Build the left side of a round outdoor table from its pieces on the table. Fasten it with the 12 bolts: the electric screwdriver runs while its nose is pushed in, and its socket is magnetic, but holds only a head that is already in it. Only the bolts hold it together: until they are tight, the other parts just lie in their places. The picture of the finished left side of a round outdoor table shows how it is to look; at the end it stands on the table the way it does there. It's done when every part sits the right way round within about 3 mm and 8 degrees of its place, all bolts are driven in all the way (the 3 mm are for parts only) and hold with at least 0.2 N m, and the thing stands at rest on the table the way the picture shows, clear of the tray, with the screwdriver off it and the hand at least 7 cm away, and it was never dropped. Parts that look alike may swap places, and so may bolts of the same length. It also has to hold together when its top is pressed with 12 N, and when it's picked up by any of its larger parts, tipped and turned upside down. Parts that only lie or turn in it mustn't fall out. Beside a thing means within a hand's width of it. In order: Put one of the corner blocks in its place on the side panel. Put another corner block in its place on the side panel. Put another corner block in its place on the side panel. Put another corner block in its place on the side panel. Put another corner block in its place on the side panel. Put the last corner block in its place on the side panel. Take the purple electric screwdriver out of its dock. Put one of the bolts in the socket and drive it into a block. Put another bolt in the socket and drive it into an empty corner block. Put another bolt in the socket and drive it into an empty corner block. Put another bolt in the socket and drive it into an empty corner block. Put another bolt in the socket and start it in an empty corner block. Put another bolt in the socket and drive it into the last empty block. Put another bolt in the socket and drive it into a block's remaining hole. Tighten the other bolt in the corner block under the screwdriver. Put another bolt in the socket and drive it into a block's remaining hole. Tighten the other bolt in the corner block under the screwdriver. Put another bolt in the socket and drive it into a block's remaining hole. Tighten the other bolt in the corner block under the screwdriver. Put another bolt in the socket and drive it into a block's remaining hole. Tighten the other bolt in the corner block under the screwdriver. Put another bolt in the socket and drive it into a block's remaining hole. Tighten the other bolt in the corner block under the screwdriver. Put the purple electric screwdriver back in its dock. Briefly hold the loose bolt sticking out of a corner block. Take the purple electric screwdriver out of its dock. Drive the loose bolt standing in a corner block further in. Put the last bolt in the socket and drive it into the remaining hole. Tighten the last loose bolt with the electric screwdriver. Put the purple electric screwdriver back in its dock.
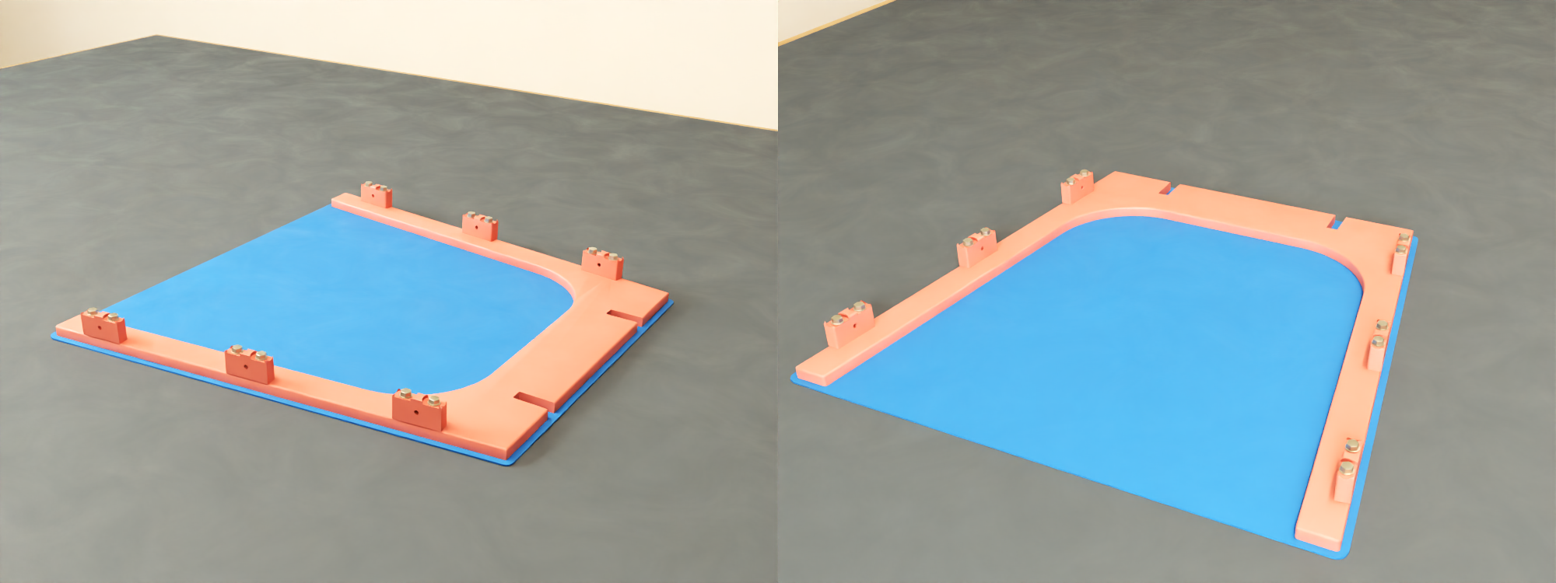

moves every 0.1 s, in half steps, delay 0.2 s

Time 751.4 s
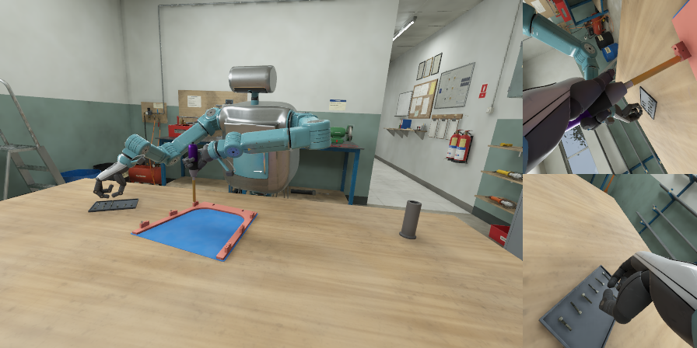C513 R363580456503600492414499449000t518537606i518557608m506543574e385551543 L428547454417538460542496409000t565404579i521470575m505473562e547512449

L475508518488500479500
L470512520486500473500
L468516521486500469500
L467518519484500468500e406408544
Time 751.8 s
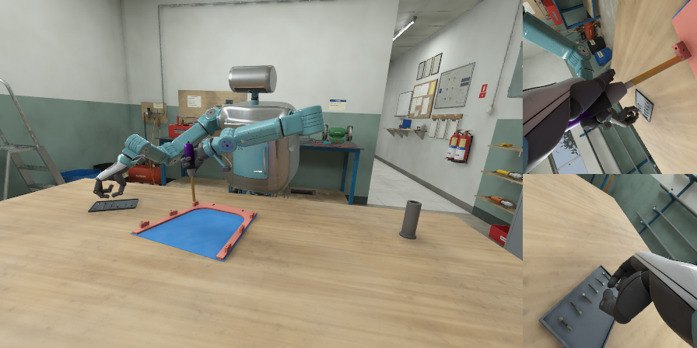C513 R363580456503600492414499449000t518537606i518557608m506543574e385551543 L423549457422546457540483410000t566404579i521470575m505473562e535496450

Re500500500 L473514514487498475500
L488504508
L502492499502498499500
L511478495505500507500
